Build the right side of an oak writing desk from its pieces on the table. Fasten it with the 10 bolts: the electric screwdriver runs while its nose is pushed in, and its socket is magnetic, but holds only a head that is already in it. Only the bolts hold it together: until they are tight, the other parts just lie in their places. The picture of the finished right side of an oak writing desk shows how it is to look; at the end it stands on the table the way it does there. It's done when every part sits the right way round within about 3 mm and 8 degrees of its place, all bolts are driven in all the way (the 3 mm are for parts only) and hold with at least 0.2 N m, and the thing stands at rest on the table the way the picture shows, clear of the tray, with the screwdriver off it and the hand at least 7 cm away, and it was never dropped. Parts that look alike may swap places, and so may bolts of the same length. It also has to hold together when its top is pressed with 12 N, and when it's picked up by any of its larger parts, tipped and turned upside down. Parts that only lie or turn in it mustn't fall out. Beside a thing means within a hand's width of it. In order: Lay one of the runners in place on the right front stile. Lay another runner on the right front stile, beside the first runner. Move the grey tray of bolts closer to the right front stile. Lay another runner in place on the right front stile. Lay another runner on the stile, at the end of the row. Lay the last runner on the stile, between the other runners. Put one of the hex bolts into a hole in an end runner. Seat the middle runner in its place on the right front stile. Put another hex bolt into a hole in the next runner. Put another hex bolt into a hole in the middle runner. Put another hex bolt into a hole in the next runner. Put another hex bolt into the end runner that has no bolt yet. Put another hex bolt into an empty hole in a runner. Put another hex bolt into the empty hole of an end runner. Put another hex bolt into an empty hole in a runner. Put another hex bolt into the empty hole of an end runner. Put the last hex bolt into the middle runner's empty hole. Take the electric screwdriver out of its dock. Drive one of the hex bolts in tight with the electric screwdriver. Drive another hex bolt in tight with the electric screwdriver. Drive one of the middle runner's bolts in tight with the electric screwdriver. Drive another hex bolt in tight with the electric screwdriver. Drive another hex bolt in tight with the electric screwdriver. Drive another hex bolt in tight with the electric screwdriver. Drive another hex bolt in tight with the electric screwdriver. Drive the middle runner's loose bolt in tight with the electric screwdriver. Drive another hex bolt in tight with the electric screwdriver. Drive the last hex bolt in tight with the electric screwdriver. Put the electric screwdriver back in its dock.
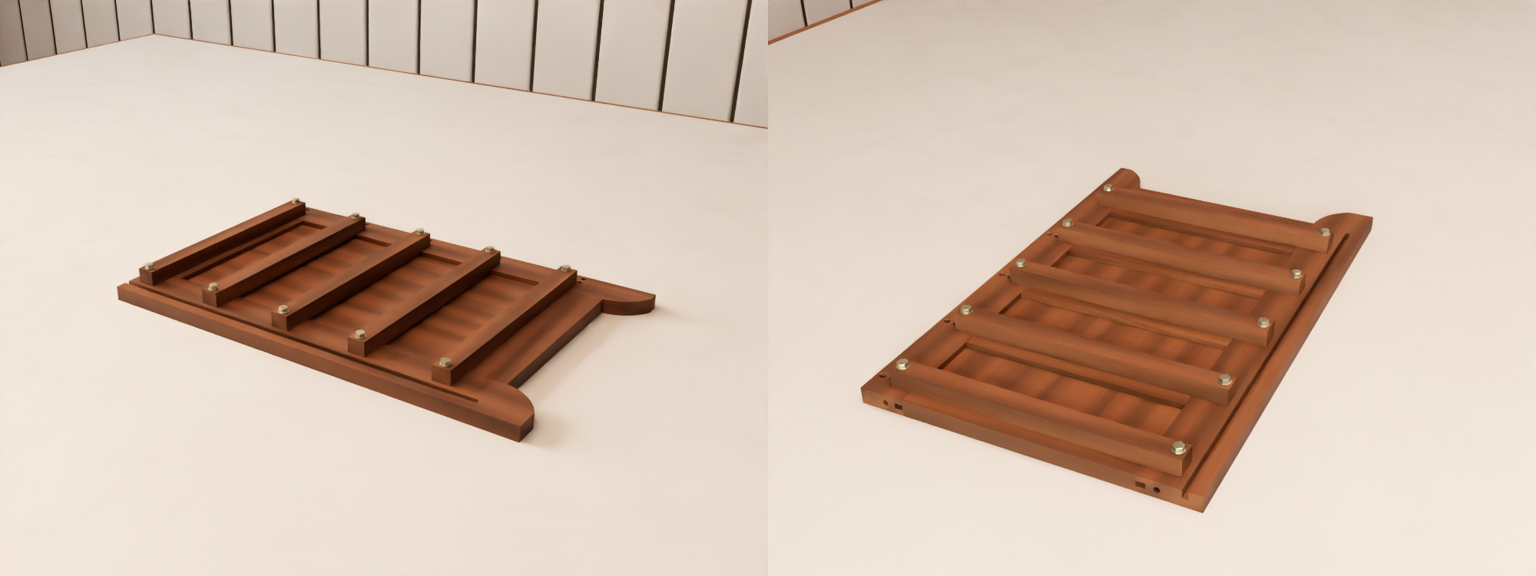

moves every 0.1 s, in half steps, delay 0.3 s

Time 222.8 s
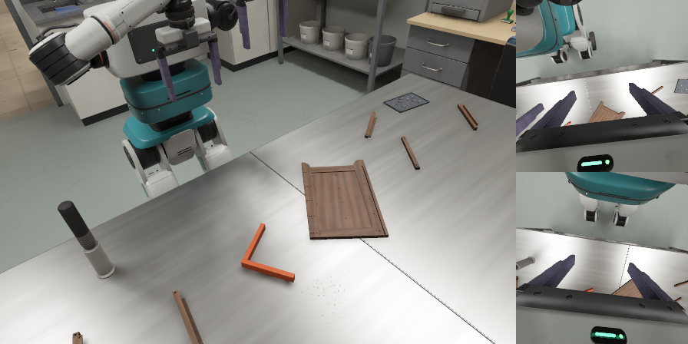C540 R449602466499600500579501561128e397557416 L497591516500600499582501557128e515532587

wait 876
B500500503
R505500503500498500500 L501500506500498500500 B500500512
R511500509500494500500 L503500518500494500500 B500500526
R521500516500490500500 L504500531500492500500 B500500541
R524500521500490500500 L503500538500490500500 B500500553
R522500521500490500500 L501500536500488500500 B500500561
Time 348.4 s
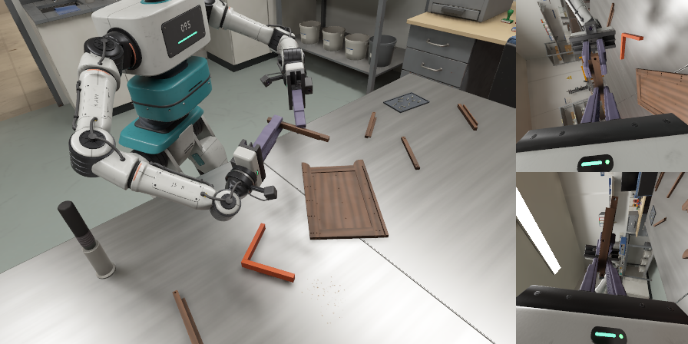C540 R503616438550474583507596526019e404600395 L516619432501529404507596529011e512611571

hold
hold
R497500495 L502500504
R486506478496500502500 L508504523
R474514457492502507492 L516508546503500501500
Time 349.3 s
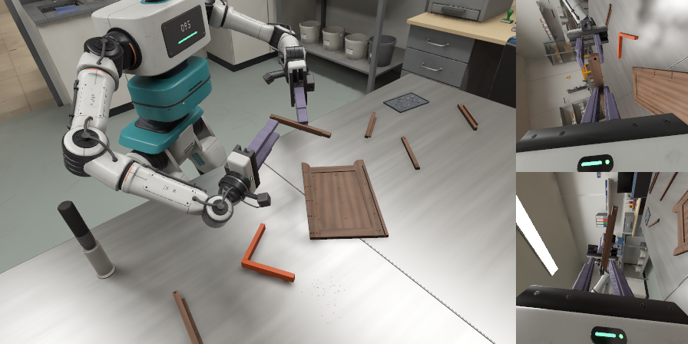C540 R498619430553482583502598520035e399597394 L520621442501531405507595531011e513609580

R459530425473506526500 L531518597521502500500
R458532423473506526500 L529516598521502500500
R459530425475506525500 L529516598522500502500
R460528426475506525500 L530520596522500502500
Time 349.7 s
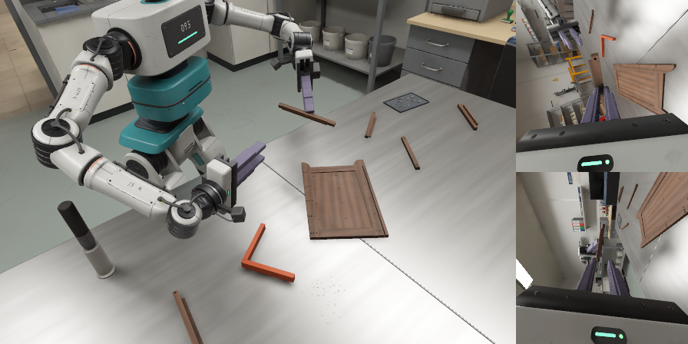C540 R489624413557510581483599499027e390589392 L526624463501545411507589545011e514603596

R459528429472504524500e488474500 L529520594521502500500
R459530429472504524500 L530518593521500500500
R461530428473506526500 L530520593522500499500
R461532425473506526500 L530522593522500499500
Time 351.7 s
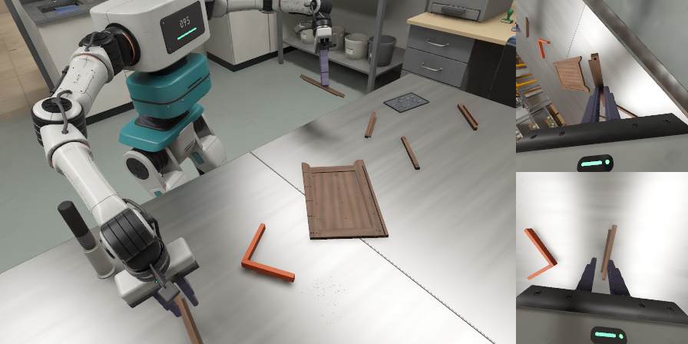C540 R449664340506600507415509448027e399580391 L546636524501580439506560579011e502588626

R500528500
R500518500
R500508500
hold
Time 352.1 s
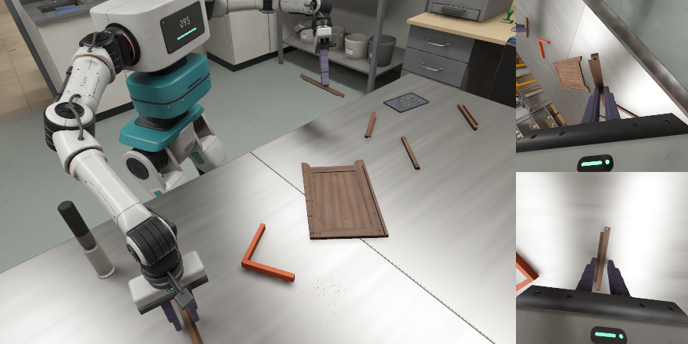C540 R448672338500600500414500449027e401582392 L546636525501580439506560579011e502588626

R500500500
hold
hold
hold
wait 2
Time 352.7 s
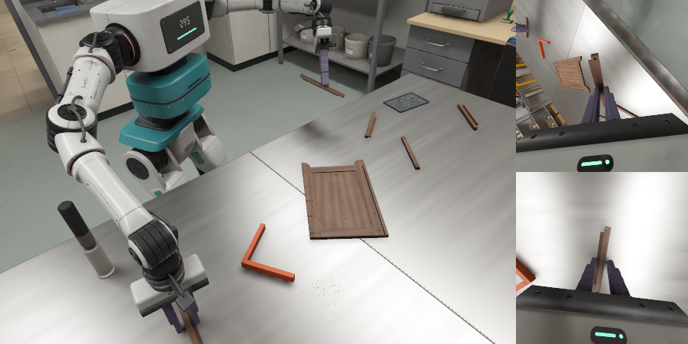C540 R448673339500600500414500449027e402584392 L546636525501580439506560579011e502588626

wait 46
R500500500500500500473
hold
hold
hold
R500496500
R500476500
R502452504
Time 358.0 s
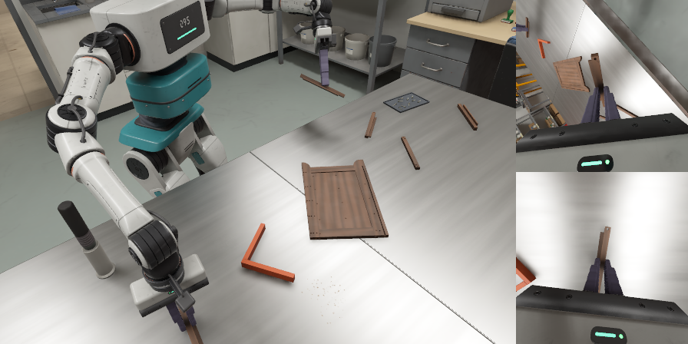C540 R448673339500600500414500449011e402583392 L546636525501580439506560579011e502588626

R512432521
R523424542
R532434562
R539452575
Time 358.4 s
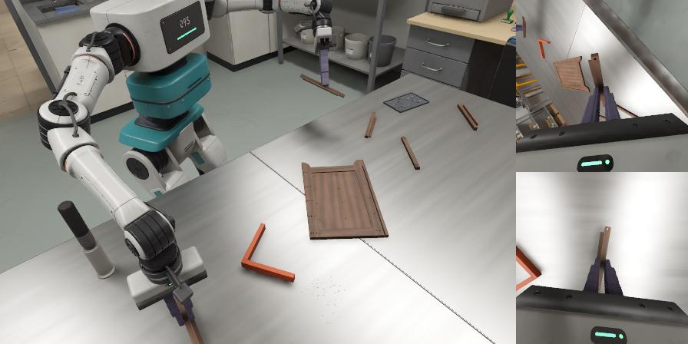C540 R449666339500600500414500449011e400581392 L546636524501580439506560579011e502588626

R543468583
R546478589
R547480590
R547480590
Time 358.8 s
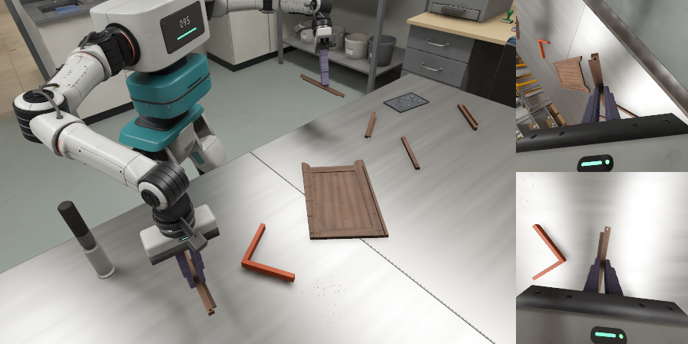C540 R458652356500600499414500449011e392574391 L546636525501580439506560579011e503588626

R549484589e526486502
R549488589
R550488591
R548488588
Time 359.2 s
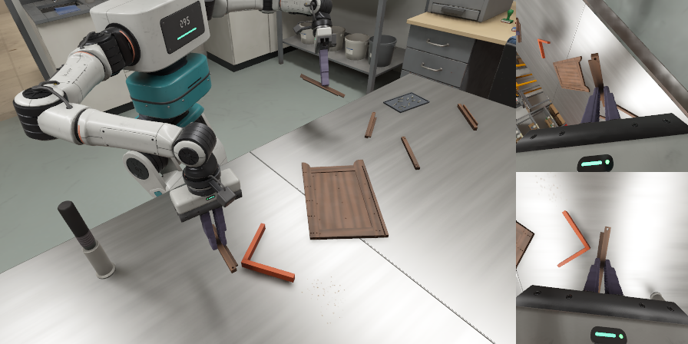C540 R467649374500600499414500449011e394573391 L546636524501580439506560579011e503588626

R543490582
R539492575
R533492560
R523494542
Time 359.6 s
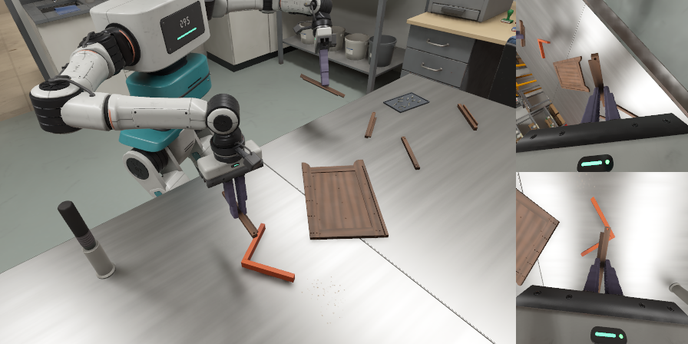C540 R479646395500600499414499449011e405571392 L546636525501580439506560579011e503588626

R512498521
hold
R500500500
hold
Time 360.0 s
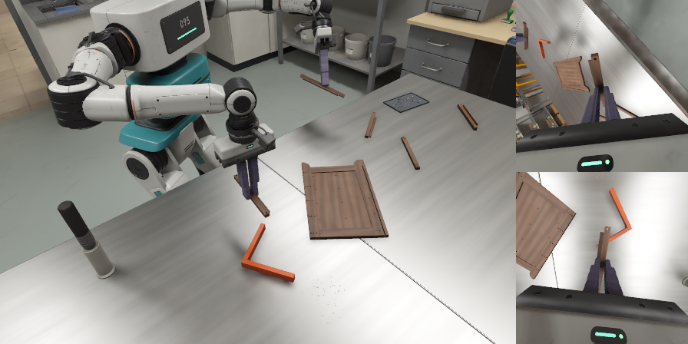C540 R484644405500600500414500449011e410570393 L546636525501580439506560579011e503588626

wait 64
B500500497
R492500493500502500500 L499500489500502500500 B500500486
R472500483500506500500 L499500469500506500500 B500500470
R453500474500512500500e452494493 L495500447502510499500 B500500454
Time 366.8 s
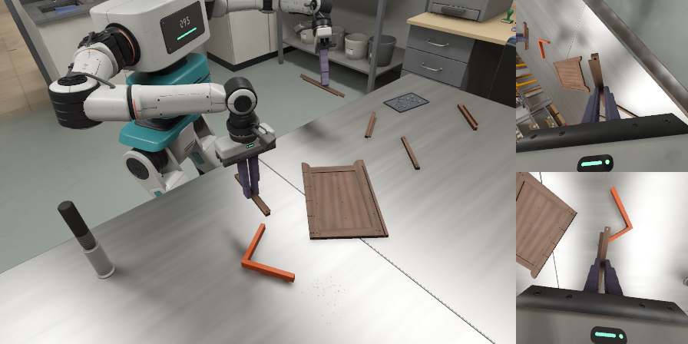C540 R484644405500600500414500450011e410570393 L546636524501580439507560579011e503588625

R445500471500512500500 L490500438502512499500 B500500443
R448498477500510500500 L491498446500512500500 B500500437
R461500487501508502500 L493498463500508500500e512496466 B500500436
R481500495 L495500484 B500500441
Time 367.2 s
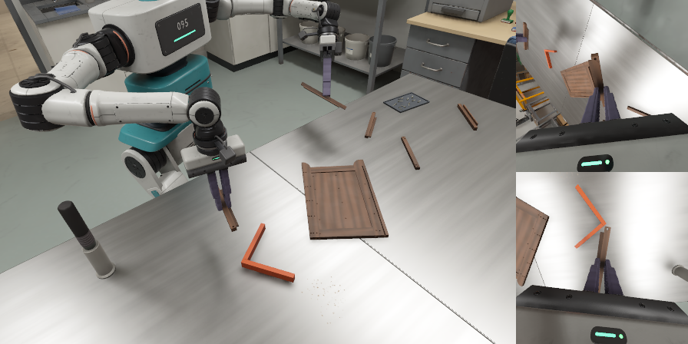C540 R458644392500600499405500468011e383570394 L542637496488580441522560577011e519591603

R506500503 L501500504 B500500452
R530500507499494501500 L513500527500494500500 B500500467
R551500510500490500500 L523498546499490501500 B500500484
R563500511500488500500 L527500557499488501500
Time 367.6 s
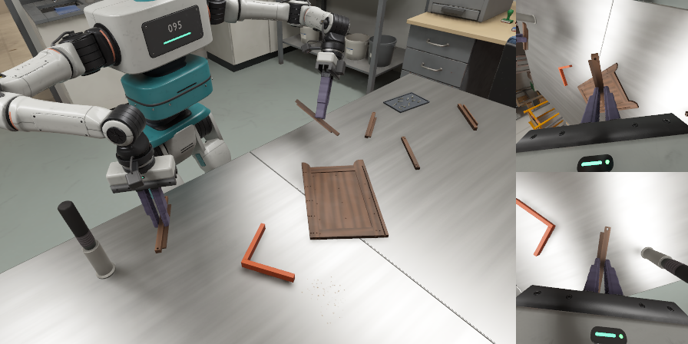C540 R429644384500600500401500487011e359569399 L533636470477580445537560571011e529590581

R557498511499488501500 L523502552500488500500
R539498508497492500500 L512500535500492500500
R519500503 L504498517
R506500500501498499500 L500500506
